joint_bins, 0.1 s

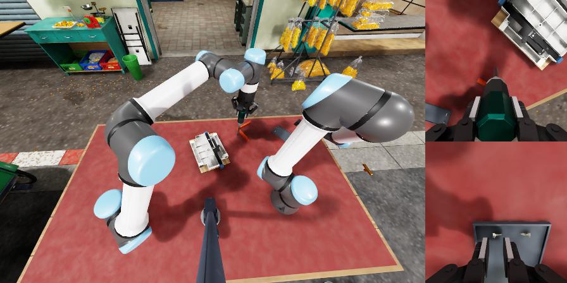R joints -47 11 130 142 81 -86, 482 -623 41, 13 9 -99, -62 78 -1, 17. L joints 47 32 52 83 90 18, 441 -196 318, -2 0 -100, 50 87 -1, 33. Camera -89 -5 852, 56 -4 -83, -6 -100 0

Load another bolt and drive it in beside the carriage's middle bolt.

128 129 129 131 128 135 51 128 128 128 128 128 128 1
